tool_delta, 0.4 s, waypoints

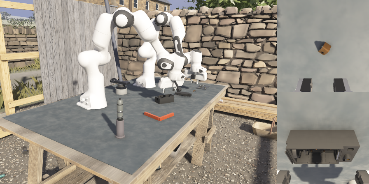R 228 385 1466, -16 94 29, -88 0 -48, 80. L 507 401 1815, 5 99 14, 80 5 -60, 26. Camera 490, 0 27 96, 100 -2 0

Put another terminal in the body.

R500500500500500500500 L505499520494490548500
